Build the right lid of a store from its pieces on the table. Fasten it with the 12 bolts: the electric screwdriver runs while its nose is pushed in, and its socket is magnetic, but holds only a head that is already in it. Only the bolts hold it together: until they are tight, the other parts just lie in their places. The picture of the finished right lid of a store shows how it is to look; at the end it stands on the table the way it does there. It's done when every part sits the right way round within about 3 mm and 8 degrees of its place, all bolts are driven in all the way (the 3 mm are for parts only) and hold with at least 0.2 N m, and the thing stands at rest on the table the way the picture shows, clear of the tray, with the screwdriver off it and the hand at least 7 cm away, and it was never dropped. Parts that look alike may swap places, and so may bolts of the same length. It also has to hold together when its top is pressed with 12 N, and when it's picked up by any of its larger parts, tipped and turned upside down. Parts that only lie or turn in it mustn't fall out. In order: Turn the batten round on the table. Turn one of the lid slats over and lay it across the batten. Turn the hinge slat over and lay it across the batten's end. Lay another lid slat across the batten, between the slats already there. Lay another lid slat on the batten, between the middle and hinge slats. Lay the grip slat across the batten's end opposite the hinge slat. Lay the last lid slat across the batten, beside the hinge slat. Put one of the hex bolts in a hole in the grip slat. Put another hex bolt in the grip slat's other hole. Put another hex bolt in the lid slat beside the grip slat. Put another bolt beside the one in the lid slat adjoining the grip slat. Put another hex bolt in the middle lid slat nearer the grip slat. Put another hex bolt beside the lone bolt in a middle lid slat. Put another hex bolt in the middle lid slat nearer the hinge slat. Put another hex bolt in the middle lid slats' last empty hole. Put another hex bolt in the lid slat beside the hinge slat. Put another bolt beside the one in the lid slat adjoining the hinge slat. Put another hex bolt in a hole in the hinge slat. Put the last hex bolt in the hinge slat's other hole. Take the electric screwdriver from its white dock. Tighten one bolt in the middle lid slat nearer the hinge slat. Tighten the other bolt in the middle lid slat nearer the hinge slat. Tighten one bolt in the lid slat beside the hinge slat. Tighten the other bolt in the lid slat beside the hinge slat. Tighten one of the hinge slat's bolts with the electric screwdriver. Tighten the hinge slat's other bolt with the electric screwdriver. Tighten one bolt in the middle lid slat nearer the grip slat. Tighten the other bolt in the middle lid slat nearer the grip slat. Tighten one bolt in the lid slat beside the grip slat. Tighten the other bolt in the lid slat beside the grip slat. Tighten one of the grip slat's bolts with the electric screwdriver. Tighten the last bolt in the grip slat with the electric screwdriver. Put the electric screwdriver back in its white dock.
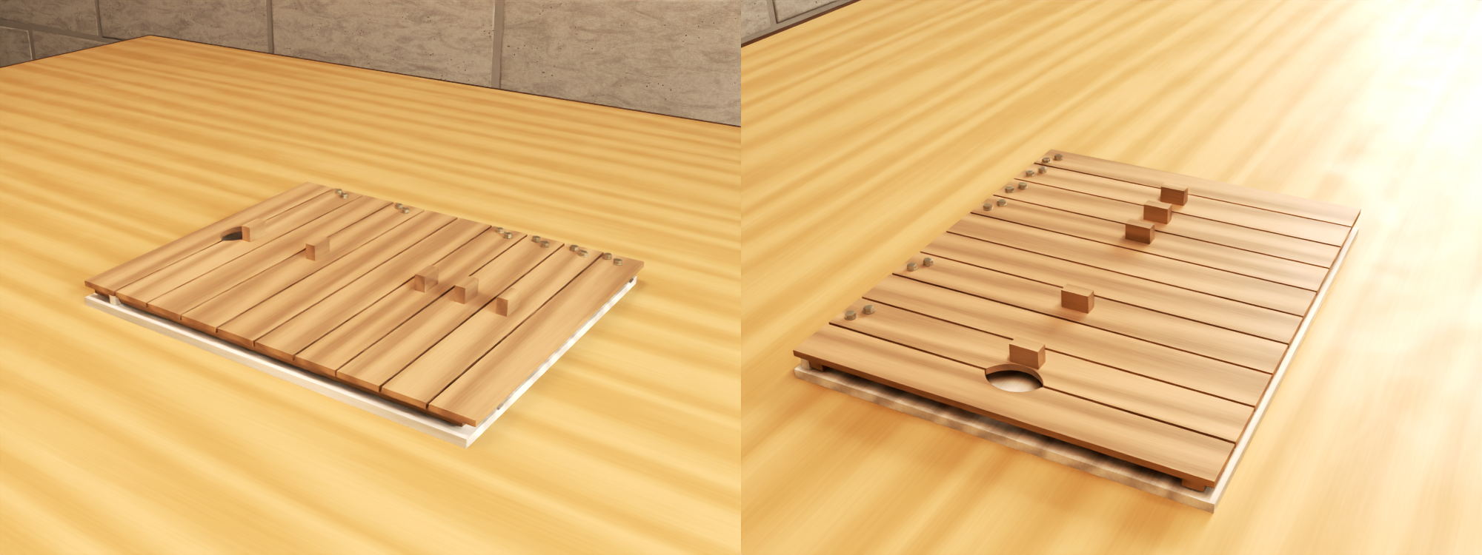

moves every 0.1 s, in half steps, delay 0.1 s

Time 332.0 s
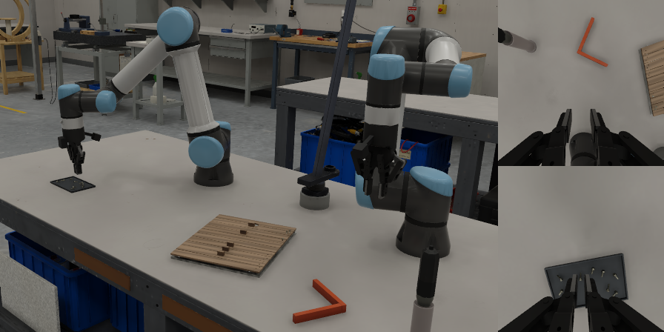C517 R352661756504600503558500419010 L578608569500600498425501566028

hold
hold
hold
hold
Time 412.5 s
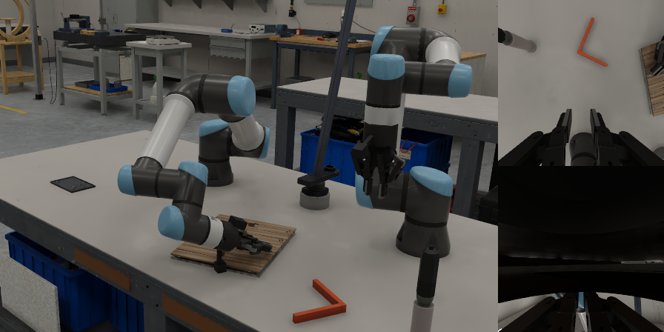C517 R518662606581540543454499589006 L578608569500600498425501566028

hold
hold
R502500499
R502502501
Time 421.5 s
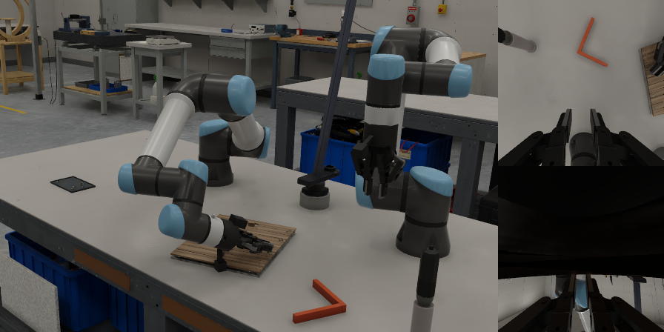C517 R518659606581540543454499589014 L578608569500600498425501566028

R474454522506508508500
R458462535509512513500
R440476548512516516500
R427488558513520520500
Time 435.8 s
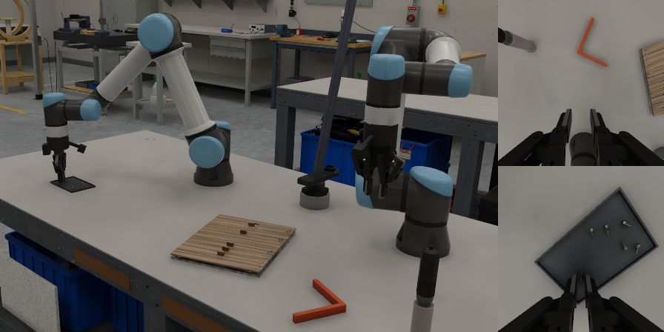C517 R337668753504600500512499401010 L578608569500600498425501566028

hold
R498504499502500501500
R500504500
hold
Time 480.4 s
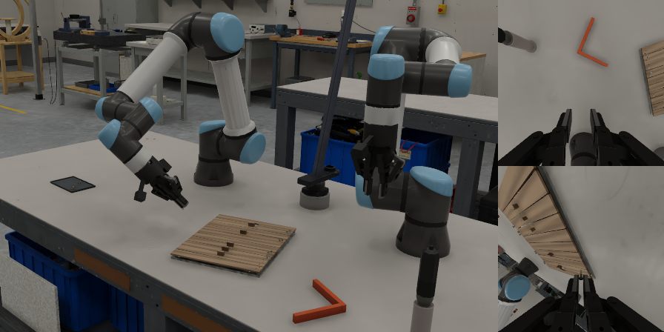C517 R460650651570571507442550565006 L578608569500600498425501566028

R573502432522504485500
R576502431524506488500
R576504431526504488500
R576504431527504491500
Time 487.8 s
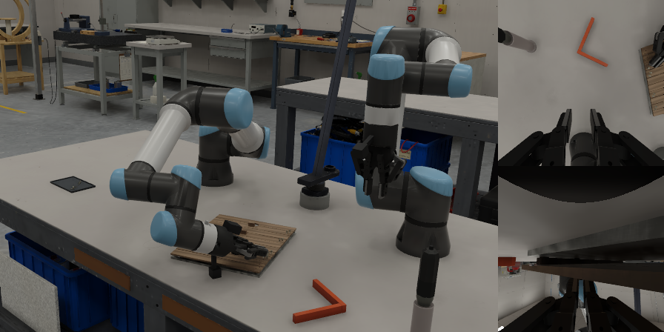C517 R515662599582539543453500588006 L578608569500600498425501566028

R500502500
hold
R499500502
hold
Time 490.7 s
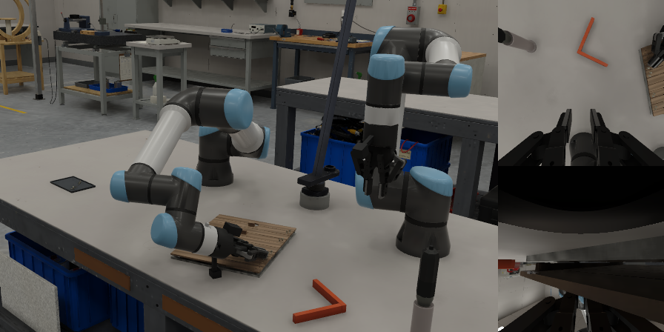C517 R515663599582539543453500588006 L578608569500600498425501566028

hold
hold
R500500500499500502508
hold
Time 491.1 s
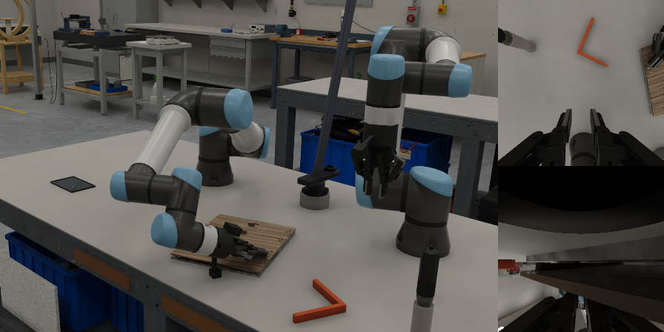C517 R515663599582539543453500588006 L578608569500600498425501566028

R500500500
hold
R500500500
R500494500
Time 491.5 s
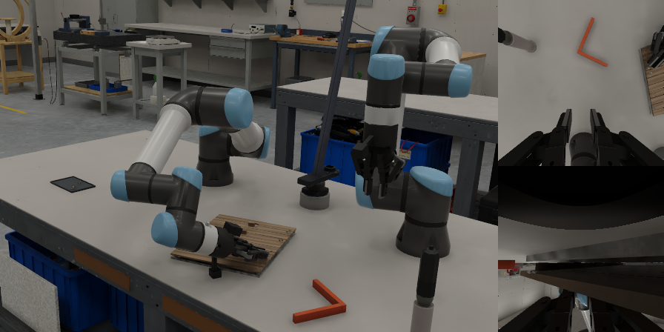C517 R515663599581539543453500588014 L578608569500600498425501566028

R500486500
R498472501
R495458505498500499496
R481452516494502500500
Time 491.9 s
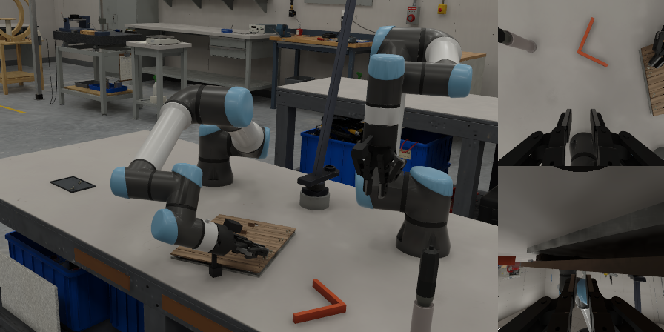C517 R515659599581539543453500588014 L578608569500600498425501566028

R465458530491502502500
R448472549486504505500
R435486560482504506500
R430492564480504505500
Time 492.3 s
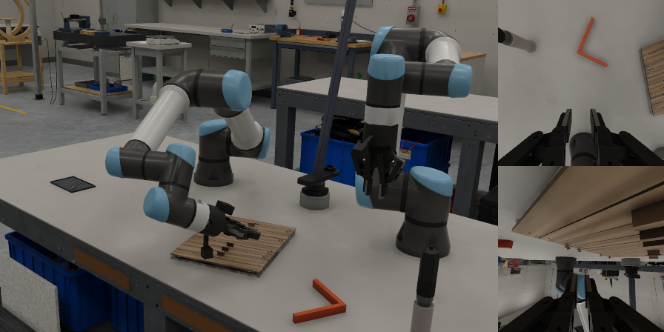C517 R506651607581544537455507589010 L578608569500600498425501566028

R425494565480504507500
R425492567479504509500
R426494570479504509500
R429496568481504510500
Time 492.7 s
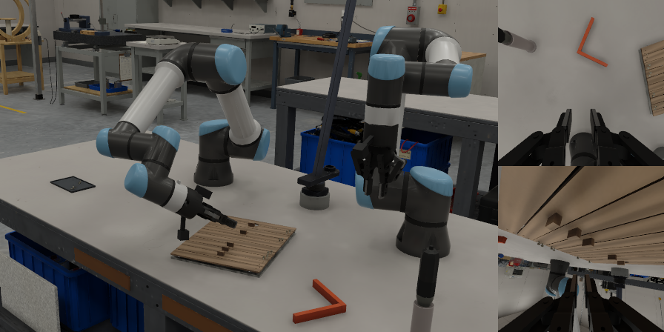C517 R490650622581553527458518589010 L578608569500600498425501566028

R427496566482502512500
R427496566484502512500
R427496566484502512500
R427498566484502514500
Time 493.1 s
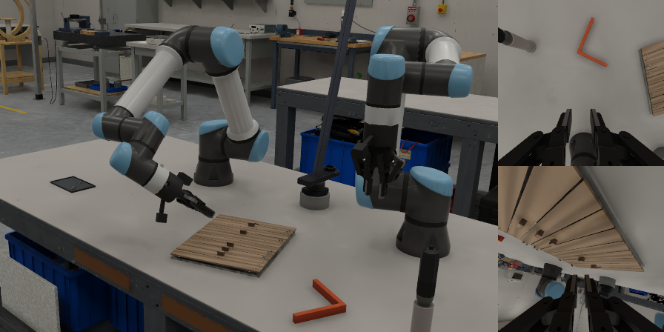C517 R474650637577562517459527587010 L578608569500600498425501566028

R425496565484504514500
R428498564486504513500
R427500566488502515500
R427500568488502515500
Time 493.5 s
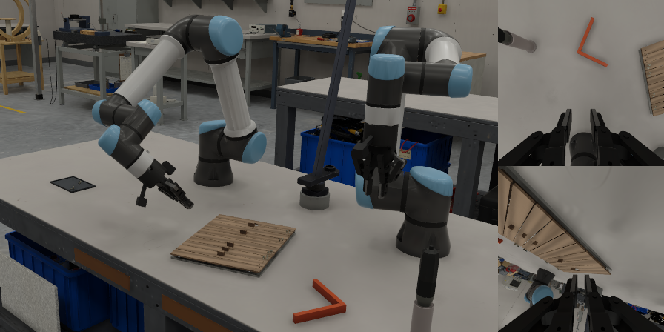C517 R460649649572569508459533585010 L578608569500600498425501566028

R427500568490502516500
R427502568492502516500
R424502569491502518500
R422502569491502518500
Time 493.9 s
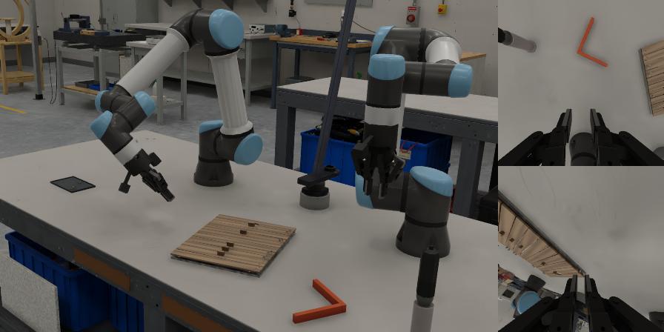C517 R443650666563578499457536583010 L578608569500600498425501566028

R425502567492502516500
R427504568494502517500
R427504568497502518500
R427504566497502518500
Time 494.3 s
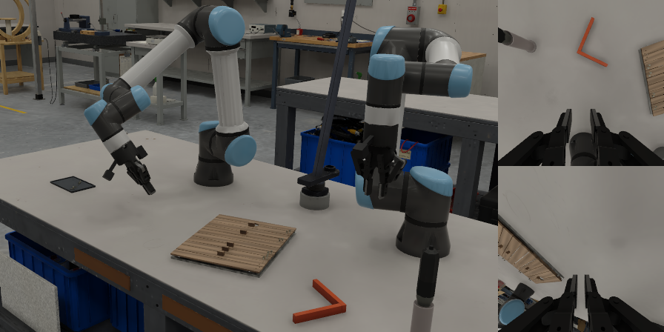C517 R428650680554584493455536581010 L578608569500600498425501566028

R425504567497502520500
R424504569497504520500
R425506567499504518500
R425508567502502517500
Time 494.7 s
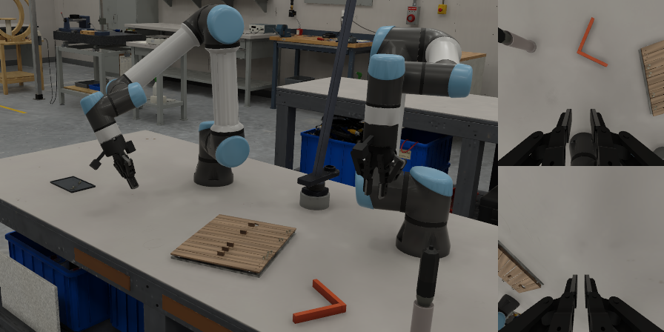C517 R412651695542590489452532582010 L578608569500600498425501566028

R425508567502502517500
R425508567501504519500
R423508567503504519500
R422508569506504518500
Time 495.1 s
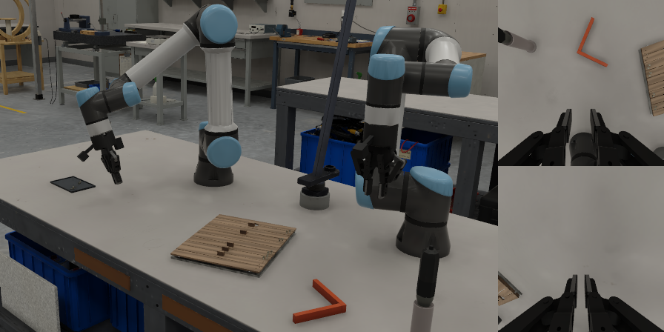C517 R394653712529595488451525583010 L578608569500600498425501566028

R425508567506504518500
R425508567506504518500
R422510569506504516500
R422512569509504515500
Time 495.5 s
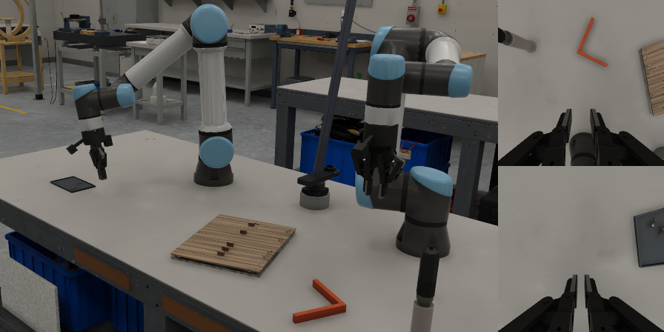C517 R378655727516598491451516586010 L578608569500600498425501566028

R422512569511504515500
R423512567510504517500
R423512565510504517500
R436516556509504513500
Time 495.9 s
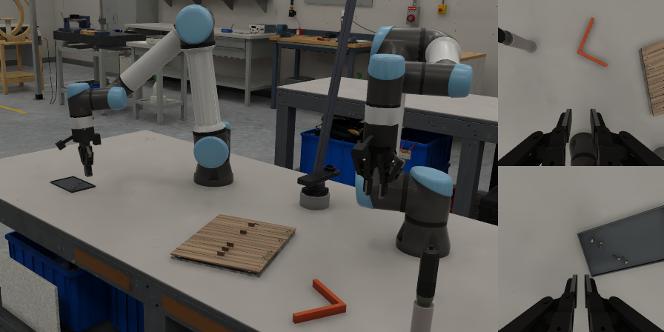C517 R362657742506600496452506588010 L578608569500600498425501566028

R452520543506504510500
R468518527504502507500
R485514511
R493508502501500502500
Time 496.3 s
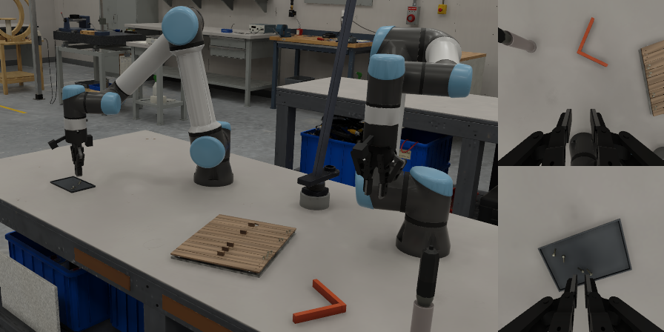C517 R353661750500600500454500589010 L578608569500600498425501566028

hold
R498500499
hold
hold
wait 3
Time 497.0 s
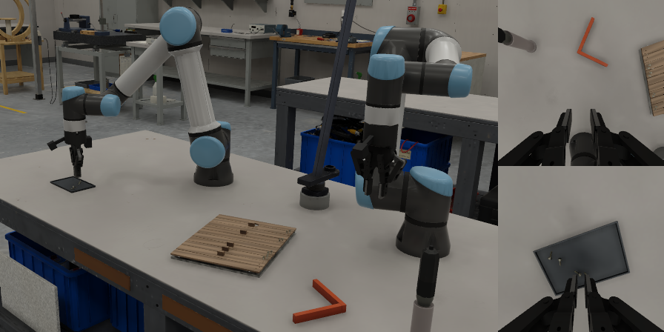C517 R353662750499600501454499589010 L578608569500600498425501566028

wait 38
R500494500500496500500
R501482498500490500500
R499462496500476500500
R501442496500460500500
R502440494500446500500
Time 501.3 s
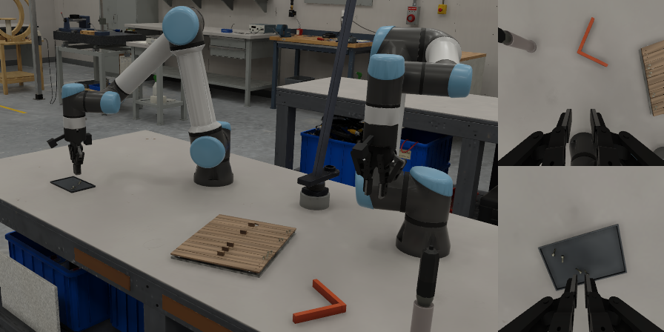C517 R353658750499600500446499584010 L578608569500600498425501566028

R503454490500434500500
R503486488500428500500
R503520490500428500500
R502548492501436498500
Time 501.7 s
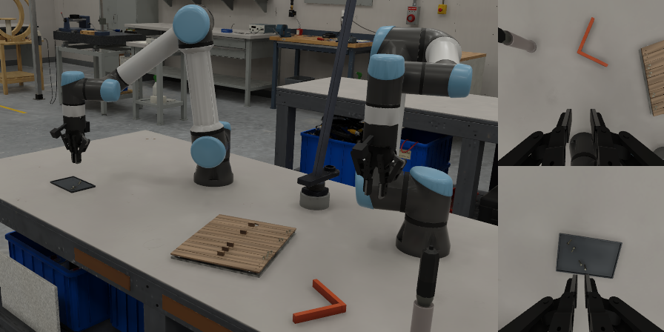C517 R353648748499600500414499551010 L578608569500600498425501566028

R502560494500450500500
R501554496500466500500
R501536498500484500500
R501518498499494502500
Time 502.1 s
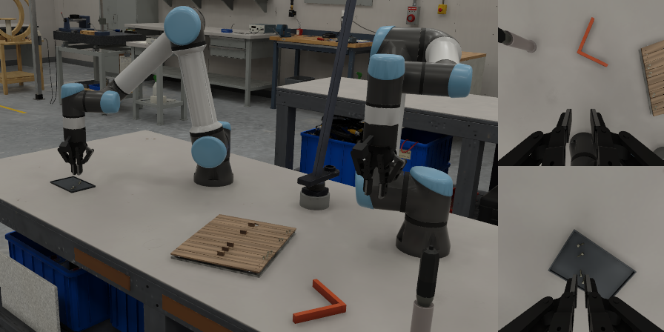C517 R354660747500600500401500513010 L578608569500600498425501566028

hold
hold
hold
hold
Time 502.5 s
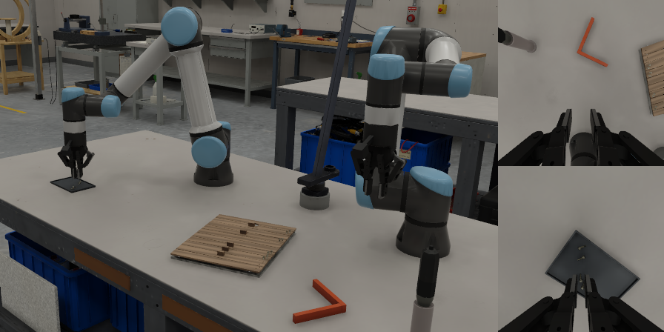C517 R354662747499600500401499511010 L578608569500600498425501566028

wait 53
R501504502500498500500
R500514506501494498500
R502522509502492499500
R502524509502492501500
